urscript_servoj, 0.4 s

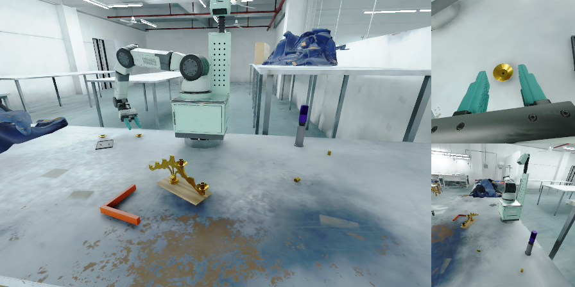R joints 97 76 -17 76 33 90 1, -43 -413 58, 55 65 -53, 76 -65 1, 47. Camera 1032 231 401, -92 -14 -36, -15 99 0
servoj([1.6990, 1.3296, -0.2882, 1.3274, 0.5705, 1.5749, 0.0098])
rq_move(129)

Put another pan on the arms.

servoj([1.7021, 1.3452, -0.2860, 1.3132, 0.5737, 1.5736, 0.0111])
